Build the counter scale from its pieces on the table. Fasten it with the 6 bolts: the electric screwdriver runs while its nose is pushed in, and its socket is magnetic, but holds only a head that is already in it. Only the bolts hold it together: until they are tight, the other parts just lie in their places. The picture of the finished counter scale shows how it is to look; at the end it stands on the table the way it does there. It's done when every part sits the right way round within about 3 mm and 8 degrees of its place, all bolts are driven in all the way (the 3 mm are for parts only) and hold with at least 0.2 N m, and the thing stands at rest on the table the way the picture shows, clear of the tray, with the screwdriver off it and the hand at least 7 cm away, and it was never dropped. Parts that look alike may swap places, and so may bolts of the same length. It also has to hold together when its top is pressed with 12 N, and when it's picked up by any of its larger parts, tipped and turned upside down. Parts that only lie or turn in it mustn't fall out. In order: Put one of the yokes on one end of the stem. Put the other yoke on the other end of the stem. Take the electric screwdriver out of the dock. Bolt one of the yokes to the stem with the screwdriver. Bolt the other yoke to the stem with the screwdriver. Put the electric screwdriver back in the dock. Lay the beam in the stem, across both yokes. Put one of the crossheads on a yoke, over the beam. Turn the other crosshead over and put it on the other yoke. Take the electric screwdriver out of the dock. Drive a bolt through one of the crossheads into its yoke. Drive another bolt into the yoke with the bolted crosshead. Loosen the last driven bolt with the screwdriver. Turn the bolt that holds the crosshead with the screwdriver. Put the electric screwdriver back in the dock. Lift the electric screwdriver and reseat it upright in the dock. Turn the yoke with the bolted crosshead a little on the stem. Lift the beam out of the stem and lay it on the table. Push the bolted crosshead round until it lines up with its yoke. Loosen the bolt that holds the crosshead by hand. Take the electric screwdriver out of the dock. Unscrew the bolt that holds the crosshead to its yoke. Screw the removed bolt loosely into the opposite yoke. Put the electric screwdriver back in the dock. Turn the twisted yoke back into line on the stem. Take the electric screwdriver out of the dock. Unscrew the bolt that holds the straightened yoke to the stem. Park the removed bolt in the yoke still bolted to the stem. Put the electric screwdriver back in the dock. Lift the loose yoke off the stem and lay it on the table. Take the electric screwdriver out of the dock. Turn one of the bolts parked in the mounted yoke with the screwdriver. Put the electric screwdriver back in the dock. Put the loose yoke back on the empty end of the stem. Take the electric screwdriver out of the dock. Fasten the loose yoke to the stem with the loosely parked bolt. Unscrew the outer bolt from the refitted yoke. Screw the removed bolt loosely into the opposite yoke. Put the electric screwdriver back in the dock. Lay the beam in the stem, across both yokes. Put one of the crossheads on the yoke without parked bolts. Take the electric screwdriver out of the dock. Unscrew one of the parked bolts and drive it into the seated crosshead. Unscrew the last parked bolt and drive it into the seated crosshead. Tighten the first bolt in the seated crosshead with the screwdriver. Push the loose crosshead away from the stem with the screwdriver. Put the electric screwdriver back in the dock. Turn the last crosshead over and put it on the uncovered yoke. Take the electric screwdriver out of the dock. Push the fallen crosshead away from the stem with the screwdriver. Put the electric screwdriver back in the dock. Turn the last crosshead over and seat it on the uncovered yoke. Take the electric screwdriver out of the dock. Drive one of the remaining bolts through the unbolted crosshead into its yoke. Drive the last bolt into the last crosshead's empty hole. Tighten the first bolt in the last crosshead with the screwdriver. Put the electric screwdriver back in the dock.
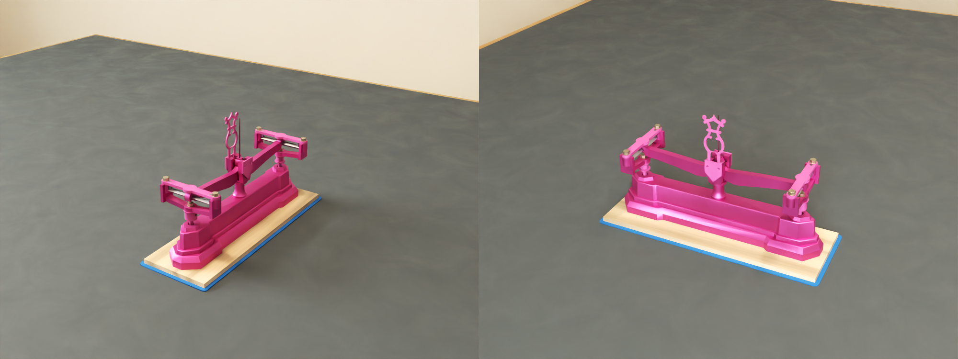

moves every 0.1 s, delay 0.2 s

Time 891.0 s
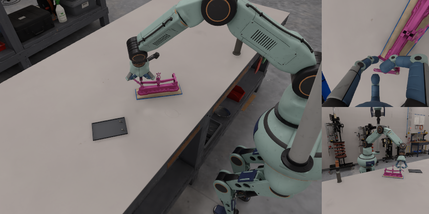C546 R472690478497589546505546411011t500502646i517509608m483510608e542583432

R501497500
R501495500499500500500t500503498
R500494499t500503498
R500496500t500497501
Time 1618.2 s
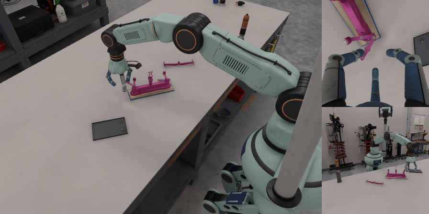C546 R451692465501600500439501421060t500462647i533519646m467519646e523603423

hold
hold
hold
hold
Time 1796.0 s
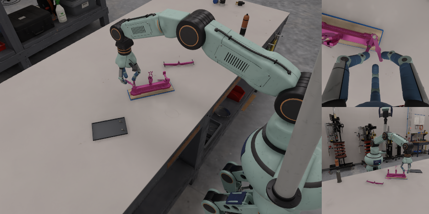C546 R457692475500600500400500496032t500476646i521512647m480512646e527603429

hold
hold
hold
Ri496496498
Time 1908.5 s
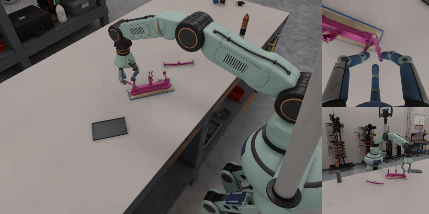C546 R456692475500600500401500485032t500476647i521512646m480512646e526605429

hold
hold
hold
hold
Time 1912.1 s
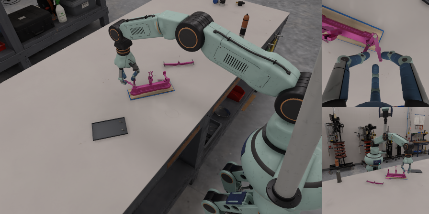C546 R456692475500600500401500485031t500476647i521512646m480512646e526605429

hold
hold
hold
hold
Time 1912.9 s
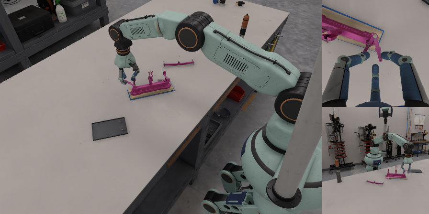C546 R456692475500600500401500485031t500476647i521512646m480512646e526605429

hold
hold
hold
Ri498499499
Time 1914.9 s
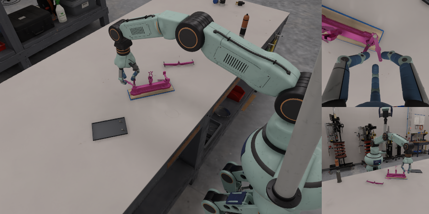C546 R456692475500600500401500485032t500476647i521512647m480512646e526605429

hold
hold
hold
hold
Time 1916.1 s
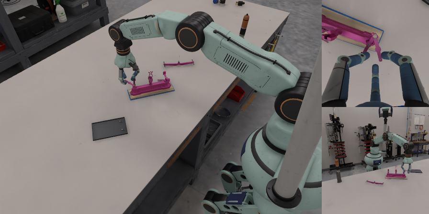C546 R456692475500600500401500485032t500476647i521512647m480512646e526605429

hold
hold
hold
hold
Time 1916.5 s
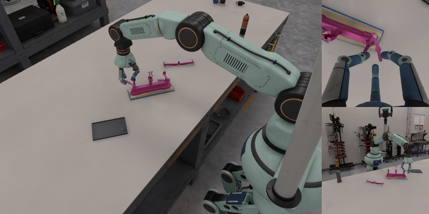C546 R456692475500600500401500485032t500476647i521512647m480512646e526605429

Ri498499499
hold
hold
hold
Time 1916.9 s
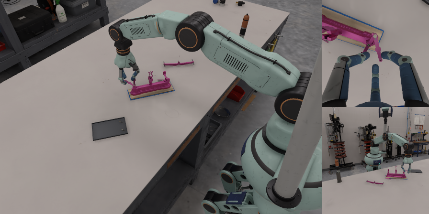C546 R456692475500600500401500485032t500476647i521512647m480512646e526605429

hold
hold
hold
hold
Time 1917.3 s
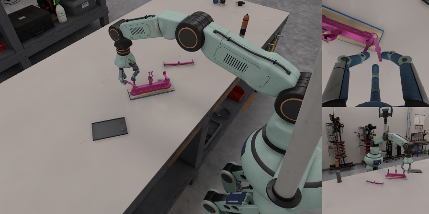C546 R456692475500600500401500485032t500476647i521512647m480512646e526605429

hold
hold
hold
hold
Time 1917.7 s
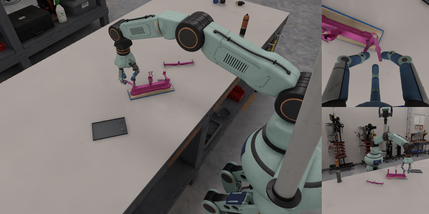C546 R456692475500600500401500485032t500476647i521512647m480512646e526605429

hold
hold
Ri499498499
hold
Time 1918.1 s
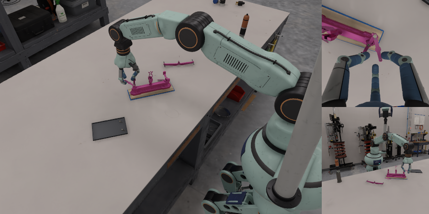C546 R456692475500600500401500485032t500476647i521512647m480512646e526605429

hold
Ri499499500
hold
hold
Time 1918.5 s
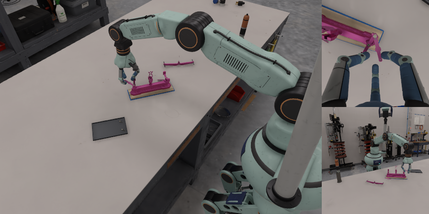C546 R456692475500600500401500485032t500476647i521512646m480512646e526605429

hold
hold
hold
hold
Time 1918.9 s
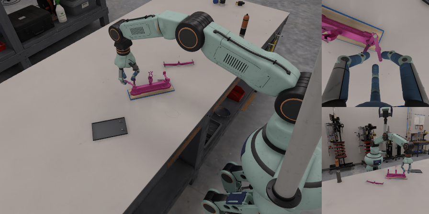C546 R456692475500600500401500485032t500476647i521512647m480512646e526605429

hold
Ri498499499
hold
hold
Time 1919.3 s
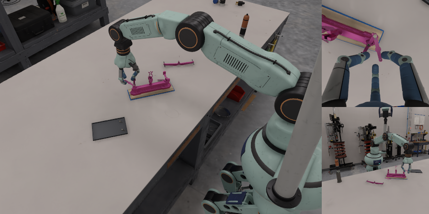C546 R456692475500600500401500485032t500476647i521512647m480512646e526605429

hold
hold
Ri498499500
hold
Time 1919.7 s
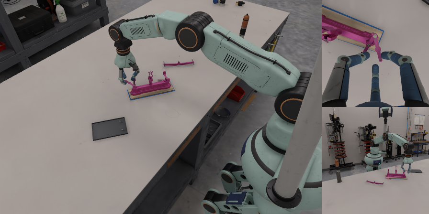C546 R456692475500600500401500485032t500476647i521512646m480512646e526605429

hold
hold
hold
Ri499498499
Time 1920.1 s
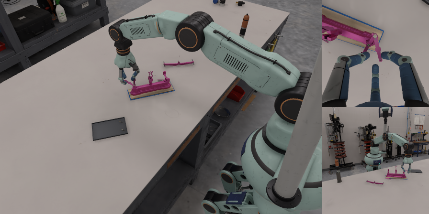C546 R456692475500600500401500485032t500476647i521512647m480512646e526605429

hold
hold
hold
hold
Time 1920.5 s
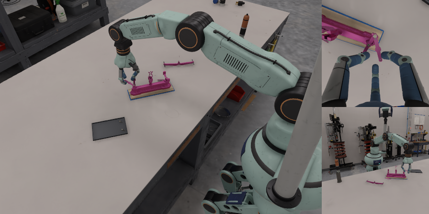C546 R456692475500600500401500485032t500476647i521512647m480512646e526605429

hold
hold
hold
hold
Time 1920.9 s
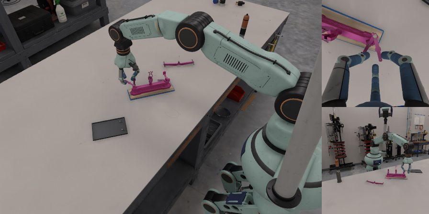C546 R456692475500600500401500485032t500476647i521512647m480512646e526605429

Ri498499500
hold
hold
hold
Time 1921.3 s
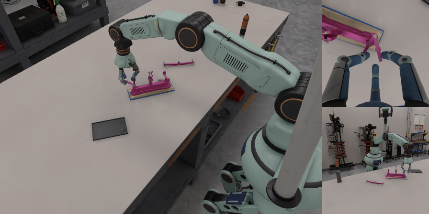C546 R456692475500600500401500485032t500476647i521512647m480512646e526605429

hold
hold
Ri499499499
hold
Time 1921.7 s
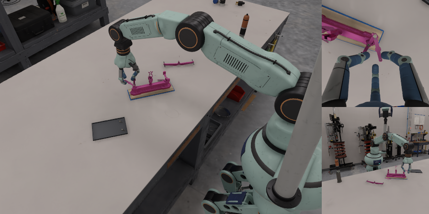C546 R456692475500600500401500485032t500476647i521512647m480512646e526605429

hold
hold
hold
hold
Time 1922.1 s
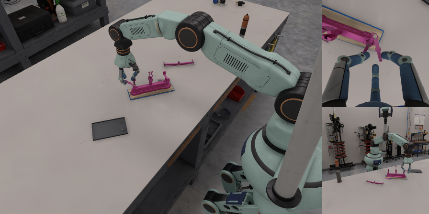C546 R456692475500600500401500485032t500476647i521512647m480512646e526605429

hold
hold
hold
hold
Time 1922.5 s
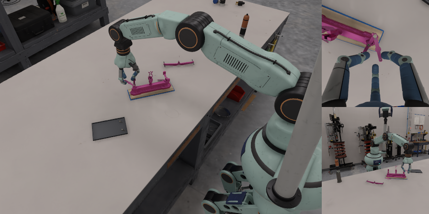C546 R456692475500600500401500485032t500476647i521512647m480512646e526605429

hold
hold
hold
hold
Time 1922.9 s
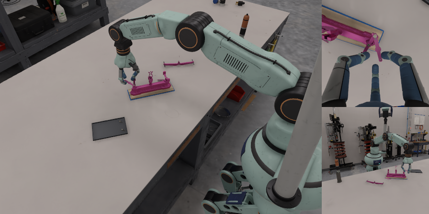C546 R456692475500600500401500485032t500476647i521512647m480512646e526605429

hold
hold
hold
hold
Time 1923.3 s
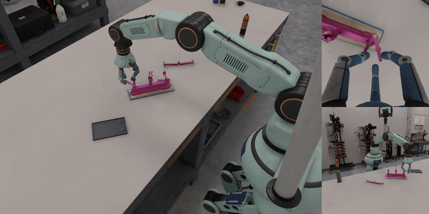C546 R456692475500600500401500485032t500476647i521512647m480512646e526605429

hold
Ri498498499
hold
hold
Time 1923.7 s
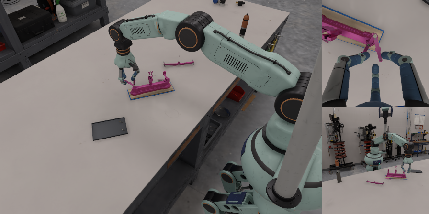C546 R456692475500600500401500485032t500476647i521512647m480512646e526605429

hold
hold
hold
hold
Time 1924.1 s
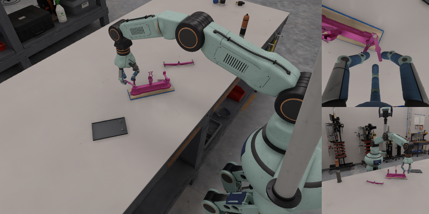C546 R456692475500600500401500485031t500476647i521512646m480512646e526605429

hold
Ri499499500
hold
hold
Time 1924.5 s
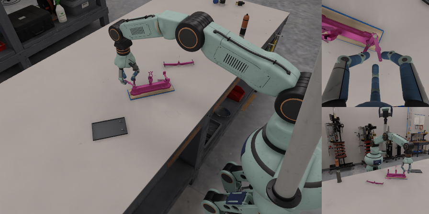C546 R456692475500600500401500485031t500476647i521512646m480512646e526605429

hold
hold
hold
hold
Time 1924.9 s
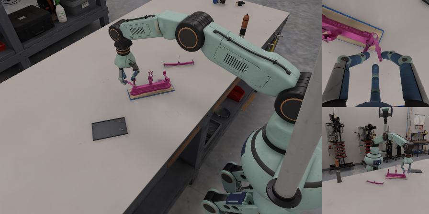C546 R456692475500600500401500485032t500476647i521512647m480512646e526605429

hold
hold
hold
hold
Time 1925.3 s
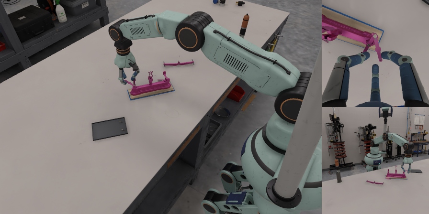C546 R456692475500600500401500485032t500476647i521512647m480512646e526605429

Ri498499499
hold
hold
hold
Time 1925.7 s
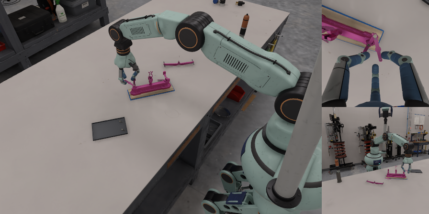C546 R456692475500600500401500485032t500476647i521512647m480512646e526605429

R500500500500501500500
R501500501
R501500501500501500500
R501500501500501500500
